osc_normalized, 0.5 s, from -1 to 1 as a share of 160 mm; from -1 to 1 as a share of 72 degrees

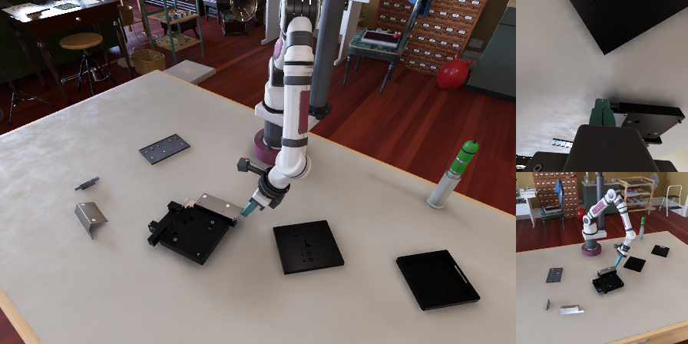R 306 104 41, 8 -46 -89, 99 17 0, 0. Camera 693 424 652, -59 -43 -68, -60 80 1

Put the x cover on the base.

[0.018, 0.001, -0.008, 0.000, 0.000, 0.000, 1.00]
